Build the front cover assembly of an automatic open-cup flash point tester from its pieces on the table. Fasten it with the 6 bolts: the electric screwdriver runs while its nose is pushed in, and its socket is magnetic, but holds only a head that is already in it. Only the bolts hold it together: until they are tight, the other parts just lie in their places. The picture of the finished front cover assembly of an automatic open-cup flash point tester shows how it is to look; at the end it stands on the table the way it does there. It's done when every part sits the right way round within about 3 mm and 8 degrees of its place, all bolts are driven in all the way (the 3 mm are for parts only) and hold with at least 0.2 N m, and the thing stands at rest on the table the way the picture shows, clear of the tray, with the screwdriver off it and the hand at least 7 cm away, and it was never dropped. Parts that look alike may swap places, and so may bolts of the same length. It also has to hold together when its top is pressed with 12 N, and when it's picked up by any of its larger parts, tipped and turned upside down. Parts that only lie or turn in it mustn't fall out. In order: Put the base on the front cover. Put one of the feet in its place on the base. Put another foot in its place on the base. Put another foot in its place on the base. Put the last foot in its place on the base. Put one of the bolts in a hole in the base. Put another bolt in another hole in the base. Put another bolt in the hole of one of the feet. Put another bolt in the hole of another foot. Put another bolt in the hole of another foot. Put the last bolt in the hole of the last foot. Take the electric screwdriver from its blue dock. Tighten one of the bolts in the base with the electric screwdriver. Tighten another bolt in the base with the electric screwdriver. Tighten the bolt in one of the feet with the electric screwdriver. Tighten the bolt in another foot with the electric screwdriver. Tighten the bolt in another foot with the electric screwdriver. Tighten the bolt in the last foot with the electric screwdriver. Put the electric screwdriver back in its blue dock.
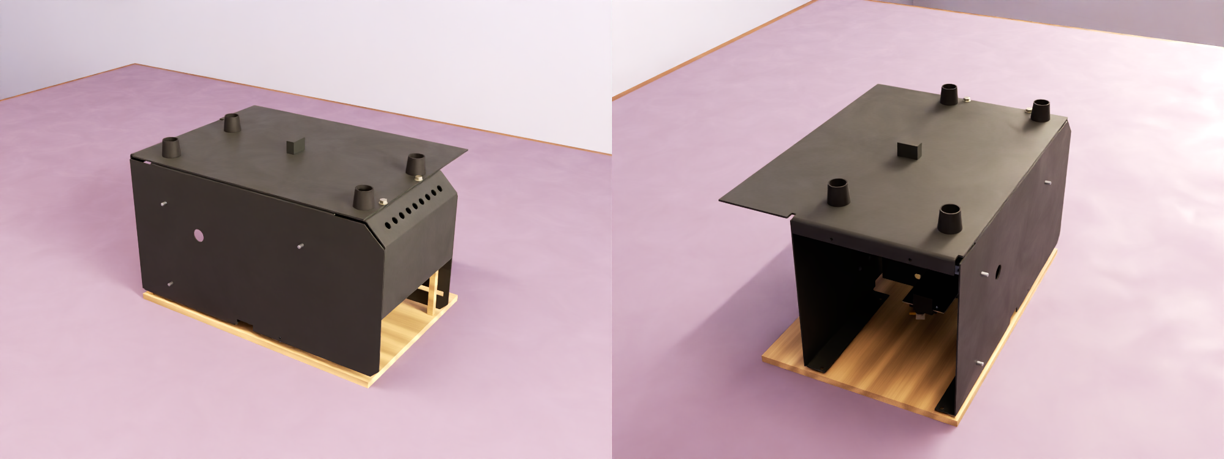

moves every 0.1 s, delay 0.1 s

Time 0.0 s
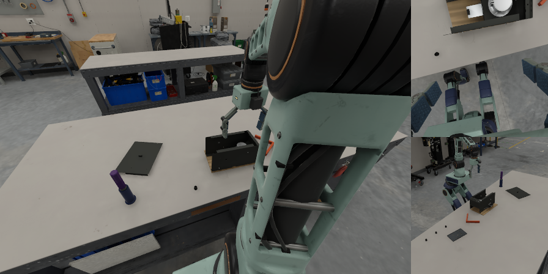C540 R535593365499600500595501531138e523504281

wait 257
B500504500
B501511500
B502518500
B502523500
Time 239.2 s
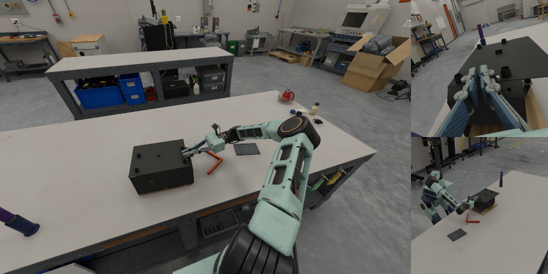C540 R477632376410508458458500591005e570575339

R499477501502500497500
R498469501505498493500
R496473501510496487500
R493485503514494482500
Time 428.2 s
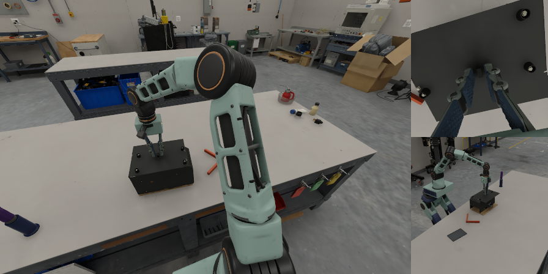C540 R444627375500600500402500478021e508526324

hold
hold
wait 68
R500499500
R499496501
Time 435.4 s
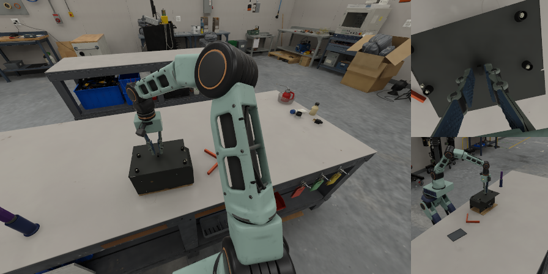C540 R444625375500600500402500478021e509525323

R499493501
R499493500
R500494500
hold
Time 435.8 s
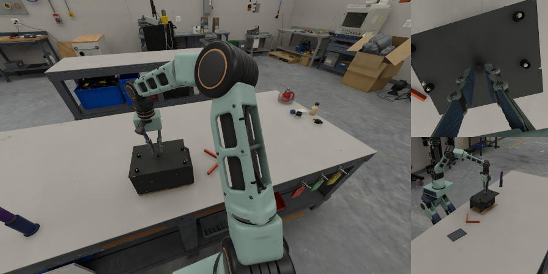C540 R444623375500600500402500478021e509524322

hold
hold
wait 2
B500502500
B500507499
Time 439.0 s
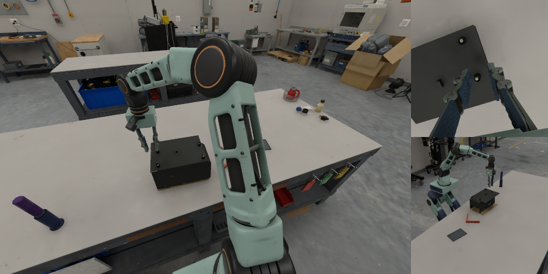C540 R438617372499600500401499487033e507523320

R458495475499523503511
R456497471499523503500
R456497470499523504507
R458497471498524504500
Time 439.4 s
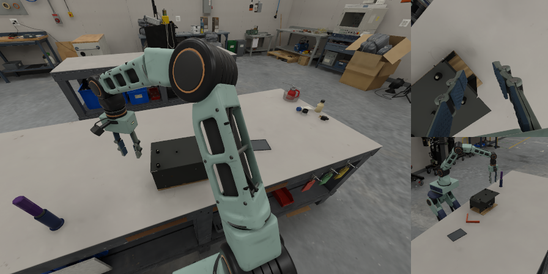C540 R418614359494600499403494525059e496522316

R457497471498524504500
R457498473498523503500
R457498472497523504500
R457500473497524504500
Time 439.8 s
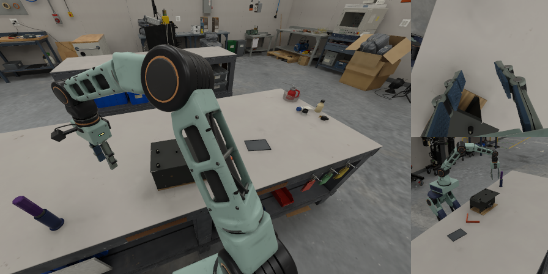C540 R402613349490599499416492554058e488524313

R457499472497524504505
R457498470497523504500
R459498471497523504500
R460497474496523504496
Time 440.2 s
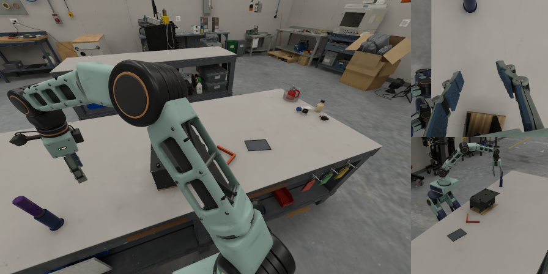C540 R383613336484599499440491580063e477527308

R459497475495523504500
R459498476495523504500
R460498475496522504500
R462497475496521503500
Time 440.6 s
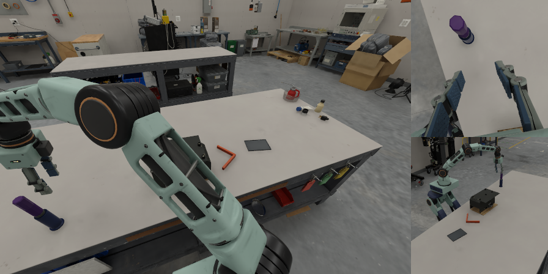C540 R363612324478598499476495597059e462535301

R467496478496518503500
R472498482497514503500
R479499487498511503500
R486499491498508502500
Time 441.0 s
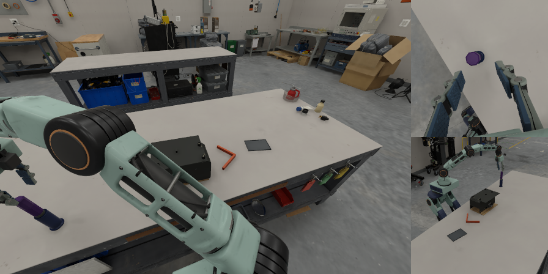C540 R352610317475597500497499600059e455541297

R492499495499505501500
hold
R499500499
hold
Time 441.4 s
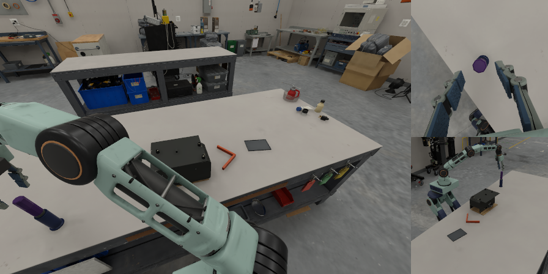C540 R349610315474597500503500600059e452543295

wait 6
R500500500500500500497
R497504500500500500507
R494509501500501500490
R491520501500502500494
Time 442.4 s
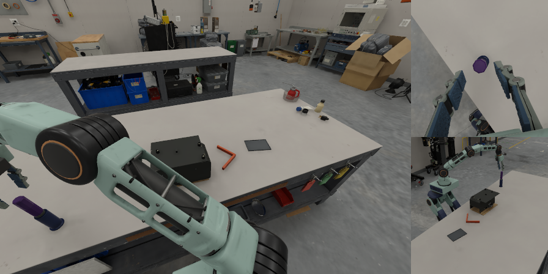C540 R348611315474597500503501600057e451544295

R490530501500503501492
R493539500
R498539499500501500495
R500536498
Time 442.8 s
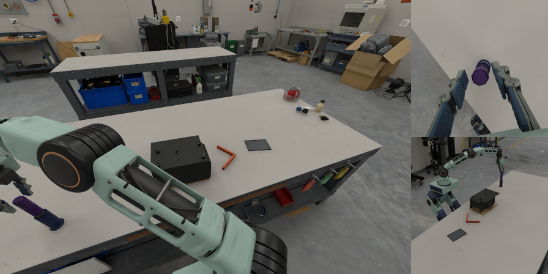C540 R345625315474597501506501600044e448550296

R500533499500501501497
R499526500
R499517501500500500500
R500509500
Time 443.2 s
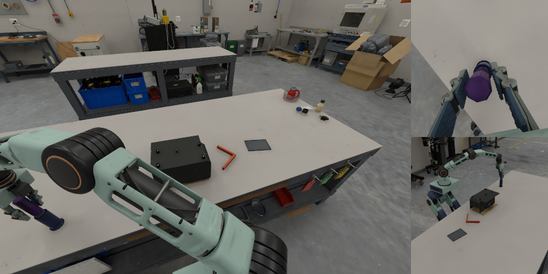C540 R344638315474596501507501600040e446553296

R500504500
hold
hold
hold
R500500500500500500460
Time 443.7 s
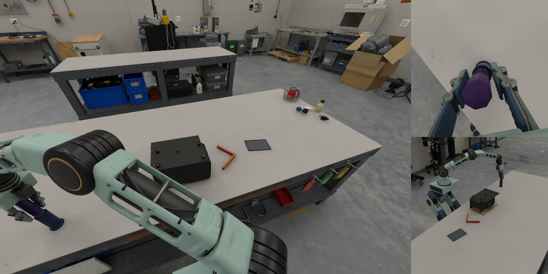C540 R344640315474597501507501600040e446553297

hold
hold
hold
hold
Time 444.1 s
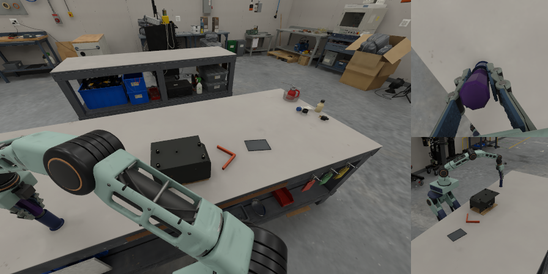C540 R344640315474597501507501600027e446553297

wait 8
R500498498
R500493499
R499484499
R499472499
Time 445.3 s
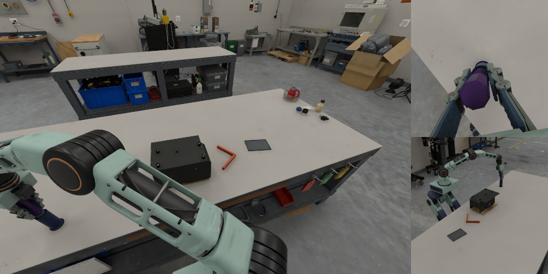C540 R345638315474597501507501600027e447553296

R500464501
R500460501
R500460501
R501460500
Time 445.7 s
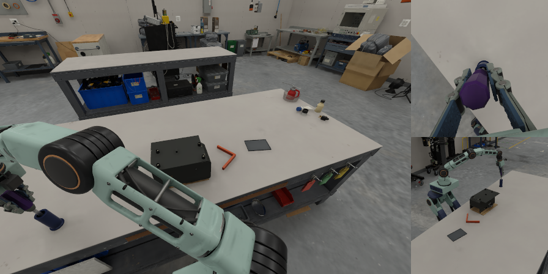C540 R344625315474597501507501600027e448550295

R506463502
R515472508
R522483513
R523490514
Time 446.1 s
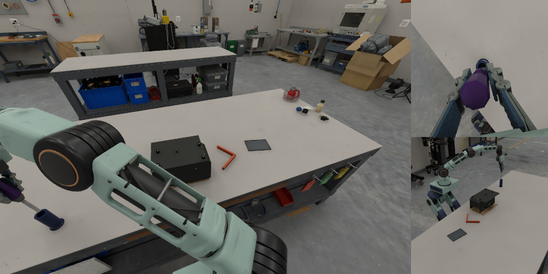C540 R347610316474597501507500600027e451545295

R520494511
R515497508
R509498505
hold
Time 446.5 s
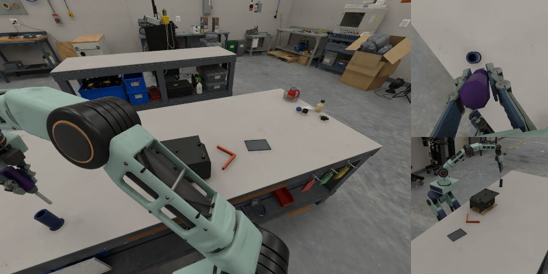C540 R356607321474596501507501600027e459536297

hold
hold
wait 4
R501499500
hold
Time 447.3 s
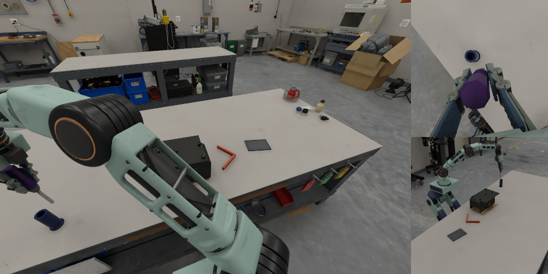C540 R357607322474597501507501600027e459536298

hold
R502499501
R508498504500502500500
R516497508500504500500
R527493514500506500500
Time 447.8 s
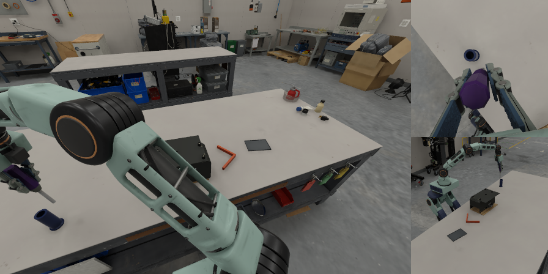C540 R358607322474597501508501600027e461535298

R536492520500508499500
R542492523499510499500
R545493524499511499500
R546492524500511498500
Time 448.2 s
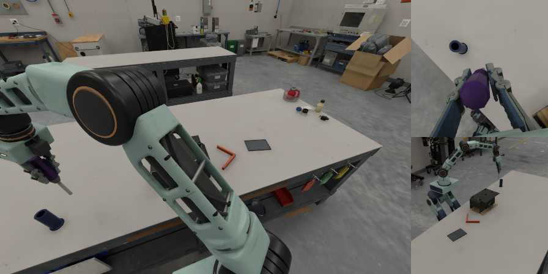C540 R375605331474597505522501598027e476522298

R547490524500512498500
R547490523499512498500
R549491523499511498500
R549492523500511499500
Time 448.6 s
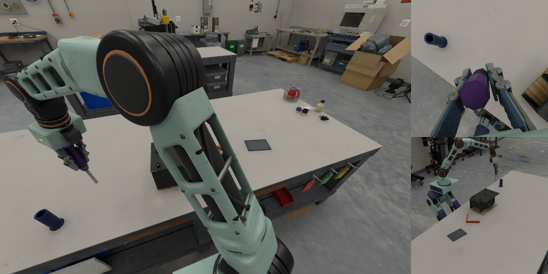C540 R393601340477597508537501593027e486516295

R549492524500512499500
R548491526500512498500
R545492526499511498500
R546494525500511499500
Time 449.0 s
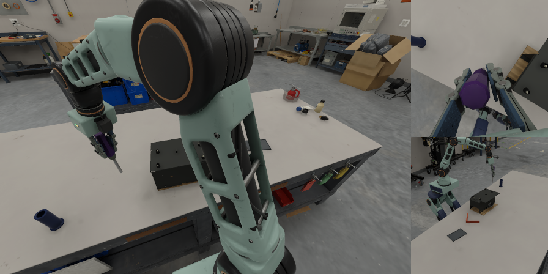C540 R417598352480597512554501584027e499509291

R548494524500511499500
R546494524500512499500
R545495525500512499500
R546497526501512500500
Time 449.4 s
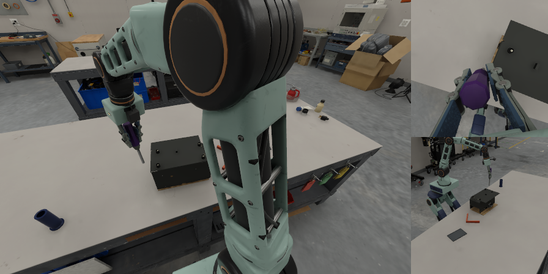C540 R434595361482597514566501575027e505507288

R546497525501511501500
R546498526501512500500
R547498526501512500500
R546498523501511500500
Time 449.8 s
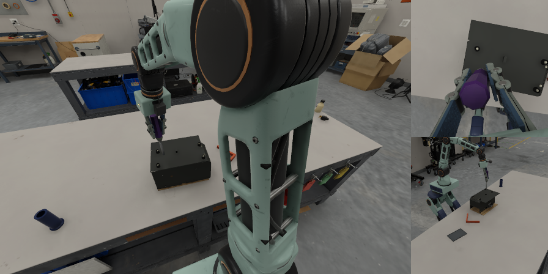C540 R455595372484597518579501562027e510506286

R547498521501511500500
R547497521501512500500
R547497523501512500500
R544498523501511500500
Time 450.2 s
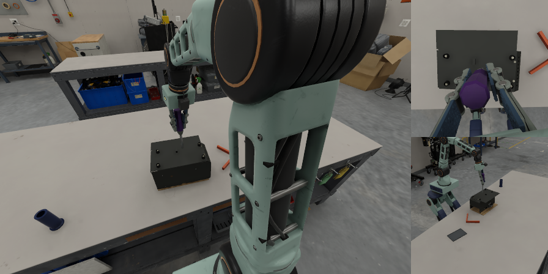C540 R475594381487597522588501547027e514505286

R538500522500509500500
R530502517500508500500
R522506513501506500500
R511508507
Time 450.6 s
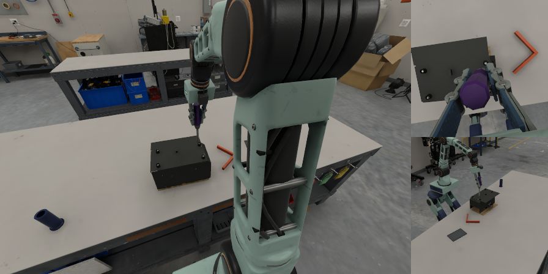C540 R493595390490597524594502533027e515507290

R503509502
R500505500
hold
hold
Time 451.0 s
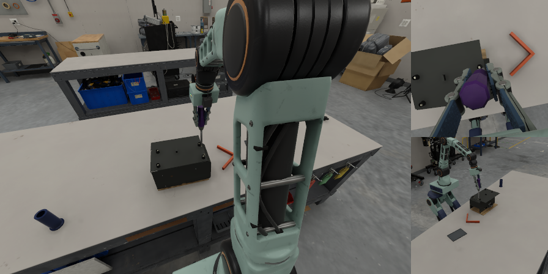C540 R495598392491596525595501532027e515507291

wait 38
R500500499
R499502498
R498503497
R498503497
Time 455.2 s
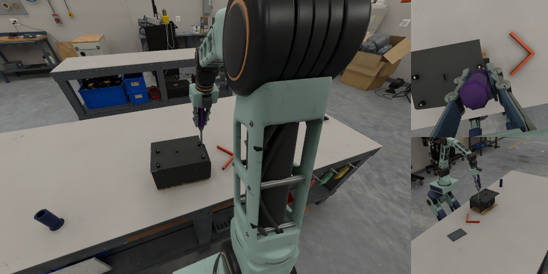C540 R495598391491596525595501532027e515507291

R499503498
R500502499
R500502499
R500503499
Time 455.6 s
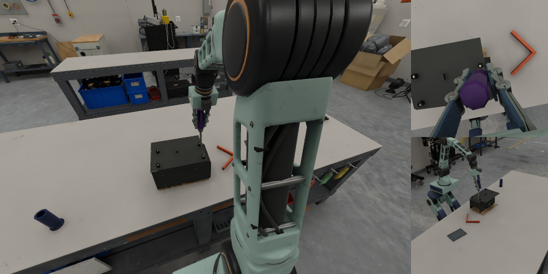C540 R494600391491596525595501532027e515507291

R500503499
R500502500
R500501500
R500499500
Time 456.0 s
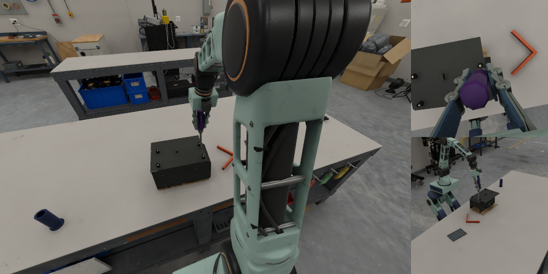C540 R494601390491596525595501532027e515507291

hold
hold
hold
hold
